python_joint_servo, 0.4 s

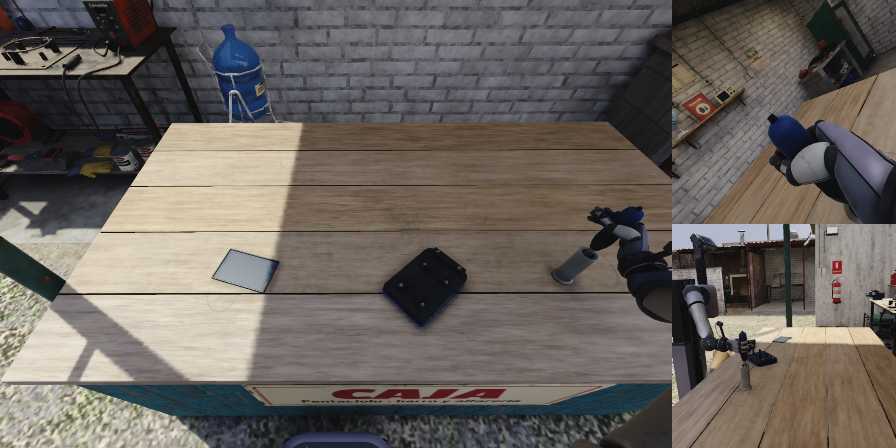R joints 117 60 -12 64 -66 58 124, 546 -562 205, 87 50 2, 50 -86 -9, 0, tips 12 40 101, 17 37 103, 4 39 102, -10 41 100. Torso joints 754. Base. Head 0 50. Camera 128 -4 662, 64 0 -77, 0 -100 0
arm.servo_j([2.038, 1.045, -0.203, 1.117, -1.154, 1.010, 2.161])
arm.gripper.move(0.000)
arm.move_thumb(0.012, 0.040, 0.101)
arm.move_index(0.017, 0.037, 0.103)
arm.move_middle(0.004, 0.039, 0.102)
arm.move_ring(-0.010, 0.041, 0.100)
torso.move(0.754)
base.move(0.000, 0.000, 0.000)
head.move(-0.001, 0.871)

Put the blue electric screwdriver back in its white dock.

arm.servo_j([1.840, 1.039, -0.088, 1.026, -1.114, 1.045, 2.171])
arm.move_thumb(0.023, 0.062, 0.089)
arm.move_index(0.015, 0.014, 0.087)
arm.move_middle(0.004, 0.034, 0.099)
